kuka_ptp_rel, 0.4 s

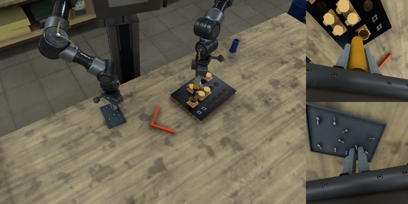R joints 83 22 -123 94 -55 -8 36, 491 -200 22, 0 1 -100, -82 -57 0, 7. L joints 105 22 -123 88 -63 14 40, 578 222 199, 0 0 -100, 91 -42 0, 30. Torso joints 776. Base. Camera 1242 -256 1047, -56 21 -80, 31 95 3

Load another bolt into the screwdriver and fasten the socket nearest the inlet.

R: PTP_REL {A1 -0.91, A2 -0.26, A3 -0.17, A4 -1.29, A5 0.60, A6 -0.10, A7 -0.85}
R: GRIP(8.5)
L: PTP_REL {A1 -0.08, A2 0.01, A3 -0.04, A4 -0.11, A5 0.04, A6 0.00, A7 -0.10}
L: GRIP(0.0)
